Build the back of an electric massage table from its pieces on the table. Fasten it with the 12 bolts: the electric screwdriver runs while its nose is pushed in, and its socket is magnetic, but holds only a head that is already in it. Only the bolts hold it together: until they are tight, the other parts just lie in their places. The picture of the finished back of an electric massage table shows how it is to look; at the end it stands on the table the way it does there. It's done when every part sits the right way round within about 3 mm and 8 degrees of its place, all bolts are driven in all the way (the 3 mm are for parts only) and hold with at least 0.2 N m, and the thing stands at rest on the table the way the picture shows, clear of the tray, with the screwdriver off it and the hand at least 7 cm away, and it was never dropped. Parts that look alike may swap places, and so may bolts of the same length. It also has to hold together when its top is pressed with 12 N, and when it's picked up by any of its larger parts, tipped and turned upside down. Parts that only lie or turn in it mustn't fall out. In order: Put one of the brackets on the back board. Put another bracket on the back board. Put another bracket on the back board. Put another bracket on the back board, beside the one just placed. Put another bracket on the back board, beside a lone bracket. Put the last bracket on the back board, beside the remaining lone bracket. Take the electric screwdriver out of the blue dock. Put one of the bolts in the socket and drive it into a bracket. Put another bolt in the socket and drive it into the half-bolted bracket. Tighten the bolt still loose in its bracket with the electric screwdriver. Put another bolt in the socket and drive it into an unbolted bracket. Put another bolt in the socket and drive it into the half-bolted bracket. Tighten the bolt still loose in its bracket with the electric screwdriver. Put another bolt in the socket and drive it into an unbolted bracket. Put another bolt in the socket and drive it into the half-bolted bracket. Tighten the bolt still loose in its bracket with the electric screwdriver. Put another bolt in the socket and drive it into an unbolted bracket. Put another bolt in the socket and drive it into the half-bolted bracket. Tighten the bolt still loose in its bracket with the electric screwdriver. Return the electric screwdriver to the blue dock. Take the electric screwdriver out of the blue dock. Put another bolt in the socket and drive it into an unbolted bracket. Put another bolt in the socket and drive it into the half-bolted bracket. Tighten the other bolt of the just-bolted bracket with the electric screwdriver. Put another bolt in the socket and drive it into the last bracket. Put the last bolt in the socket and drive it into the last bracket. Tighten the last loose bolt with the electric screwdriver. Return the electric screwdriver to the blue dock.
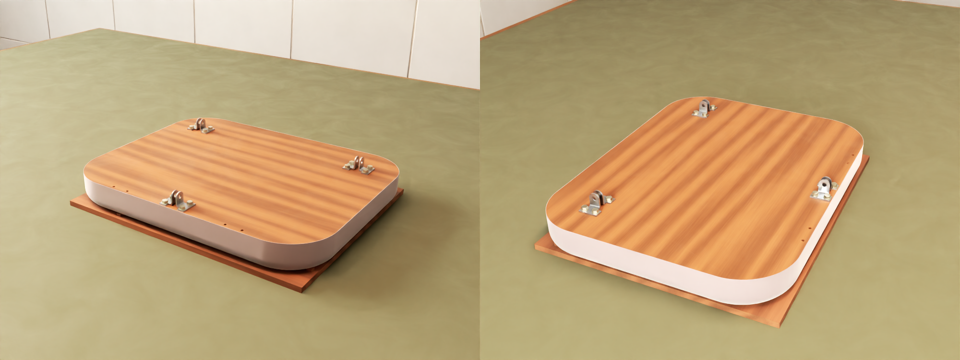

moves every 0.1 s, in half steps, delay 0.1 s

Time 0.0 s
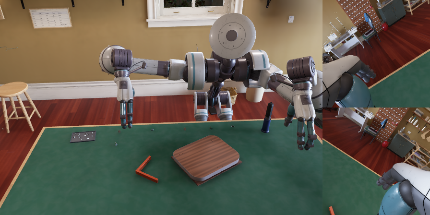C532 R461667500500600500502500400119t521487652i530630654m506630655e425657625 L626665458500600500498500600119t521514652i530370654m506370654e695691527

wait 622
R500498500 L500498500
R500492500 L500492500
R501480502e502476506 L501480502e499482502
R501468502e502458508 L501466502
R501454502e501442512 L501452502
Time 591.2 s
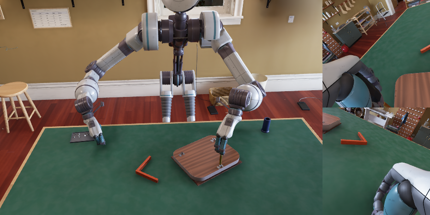C532 R409756562522597508525502403000t524550633i528565635m509556579e379700695 L568715498498600500547501588023t521464653i533421654m509421654e637704610

R498498501
hold
Rt501504498
hold
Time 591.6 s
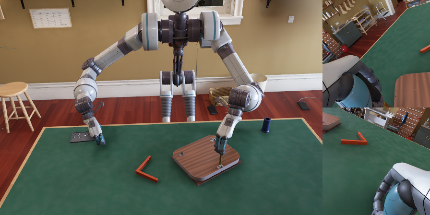C532 R409756562521597508525503403000t524550633i528565635m509556579e375694694 L568715498498600500547501588023t521464653i533421654m509421654e635706610

hold
hold
hold
hold
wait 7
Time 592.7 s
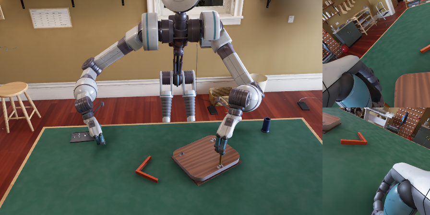C532 R409756562521597508525503403000t524550633i528565635m509556579e375694694 L568715498498600500547501588023t521464653i533421654m509421654e635706610

hold
hold
hold
hold
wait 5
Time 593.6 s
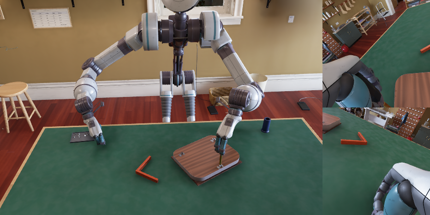C532 R409756562521597508525503403000t524550633i528565635m509556579e375694694 L568715498498600500547501588023t521464653i533421654m509421654e635706610

hold
hold
hold
hold
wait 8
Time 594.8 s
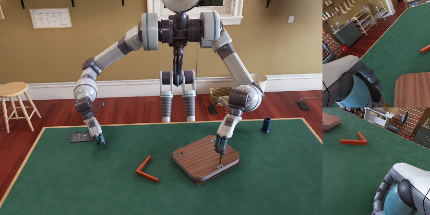C532 R409756562521597508525503403000t524550633i528565635m509556579e375694694 L568715498498600500547501588023t521464653i533421654m509421654e635706610

hold
hold
hold
hold
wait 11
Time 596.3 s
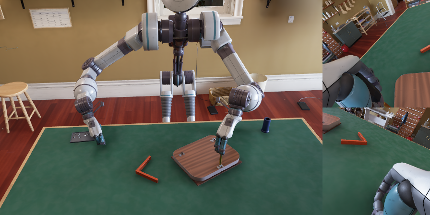C532 R409756562521597508525503403000t524550633i528565635m509556579e375694694 L568715498498600500547501588023t521464653i533421654m509421654e635706610

hold
hold
hold
hold
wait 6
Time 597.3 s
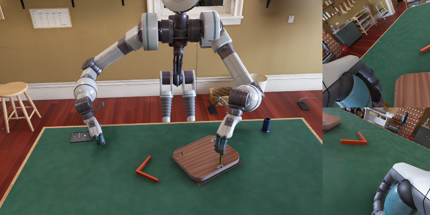C532 R409756562521597508525503403000t524550633i528565635m509556579e375694694 L568715498498600500547501588023t521464653i533421654m509421654e635706610

hold
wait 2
Rt502504497
hold
hold
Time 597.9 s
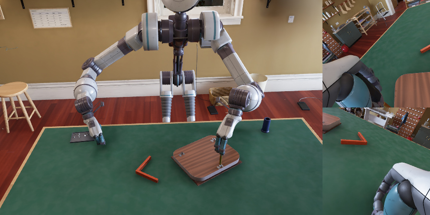C532 R409756562521597508525503403000t524550633i528565635m509556579e375694694 L568715498498600500547501588023t521464653i533421654m509421654e635706610

hold
hold
Rt501503498i500499500m500500501
Rm500499502
Rm500499503
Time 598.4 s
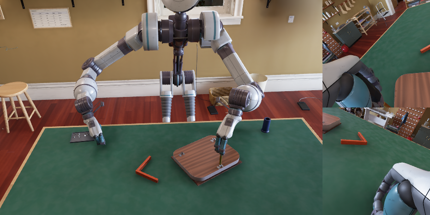C532 R409756562521597508525503403000t525549633i528565635m509555580e375694694 L568715498498600500547501588023t521464653i533421654m509421654e635706610

hold
Rm500500502
hold
hold
